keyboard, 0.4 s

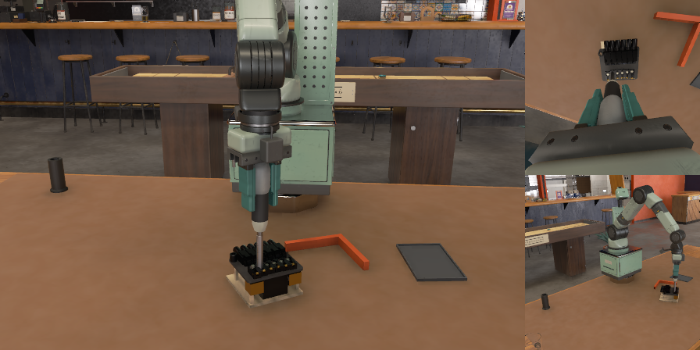R -6 314 803, 0 100 0, 85 0 53, 35. Camera 502, 0 32 95, 100 0 0

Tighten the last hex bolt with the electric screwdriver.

> x35
